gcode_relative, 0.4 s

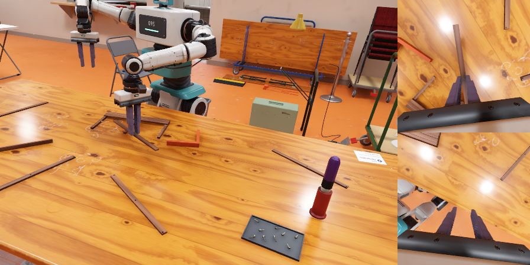R 374 -251 178, 0 0 -100, 64 -77 0, 44. L 555 355 65, 0 0 -100, 99 -12 0, 15. Base. Camera 1185 1167 570, -71 -55 -44, -64 76 7

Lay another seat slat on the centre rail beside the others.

T2 G91 G1 X-21.6 Y-27.6 Z1.8 A-0.1 B-0.1 C-24.9 S0.4
